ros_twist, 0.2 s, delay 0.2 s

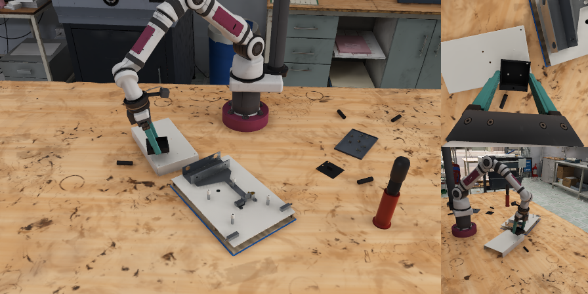R 283 -277 87, -6 24 -97, 97 24 0, 61. Camera 1276 -46 815, -80 -3 -60, -4 100 0

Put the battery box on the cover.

twist: {linear: {x: -0.043, y: 0.027, z: -0.037}, angular: {x: -0.01, y: -0.03, z: 0.46}}
gripper: {position: 0.051}
